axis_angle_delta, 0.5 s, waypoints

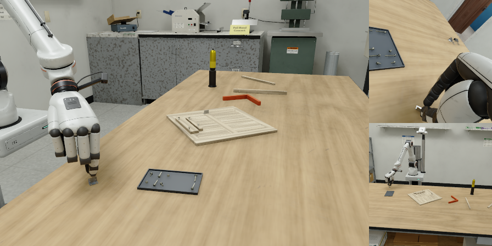R 606 -230 801, 6 -6 -100, 71 -70 9, 0, tips 22 55 175, 24 76 176, 9 62 96, -14 58 85, -29 56 77. Base. Camera 1031 -817 1167, -28 90 -34, 96 29 -1

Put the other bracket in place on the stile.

position: 0.0 0.0 -0.1; gripper: 0.2; thumb: 0.0 -0.6 0.2; index: -0.1 0.8 0.2; middle: 0.0 0.0 0.8; ring: 0.0 0.0 0.7; little: 0.0 -0.2 0.6
